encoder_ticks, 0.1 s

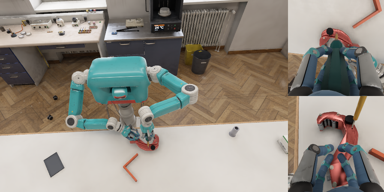R joints 45 21 -66 107 -142 44 -34, 363 119 822, 21 80 -57, 59 -56 -58, 15, tips 0 -15 123, 15 0 123, 0 14 123, -17 0 124. L joints 91 58 -74 108 -80 90 32, 435 196 987, 0 2 -100, 80 -60 -1, 23, tips 0 19 122, 18 0 123, 0 -18 122, -19 0 122. Torso joints 410. Base. Camera 956 196 1930, -67 -1 -74, 2 100 -4
2565,2282,1292,3261,432,2546,1667,15,0,-15,123,15,0,123,0,14,123,-17,0,124,3085,2712,1201,3280,1138,3069,2415,23,0,19,122,18,0,123,0,-18,122,-19,0,122,410,0,0,2048

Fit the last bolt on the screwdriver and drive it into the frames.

2561,2283,1289,3252,437,2538,1662,31,0,-16,123,15,0,124,0,29,127,-16,0,123,3084,2712,1201,3280,1137,3068,2415,8,0,2,113,-9,3,106,-2,7,107,8,3,105,410,0,0,2048
